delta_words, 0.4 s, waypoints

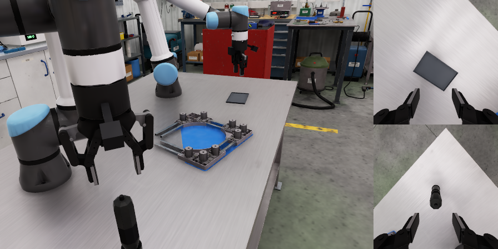R -126 254 378, 1 100 1, -94 1 -35, 62. L 246 373 1381, 1 100 -1, 27 -1 -96, 60. Camera 1283, -2 43 90, 100 4 0

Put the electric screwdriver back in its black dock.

done
